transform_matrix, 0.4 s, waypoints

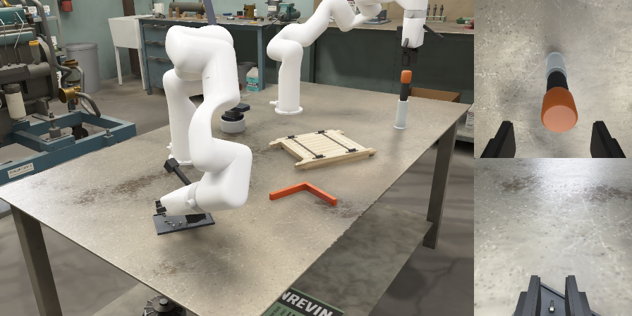R 314 -653 49, -90 6 -43, 7 100 0, 20. L 556 384 271, 0 0 -100, -2 -100 0, 62. Camera 1088 -1303 596, -58 71 -39, 78 62 -3
right matrix: -0.430 0.070 -0.900 0.314 0.028 0.998 0.064 -0.653 0.902 0.002 -0.431 0.049; gripper: 0.020
left matrix: 1.000 -0.019 0.001 0.556 -0.019 -1.000 -0.003 0.384 0.001 0.003 -1.000 0.271; gripper: 0.062

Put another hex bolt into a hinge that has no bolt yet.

right matrix: -0.428 0.077 -0.901 0.313 0.035 0.997 0.069 -0.655 0.903 -0.002 -0.429 0.045
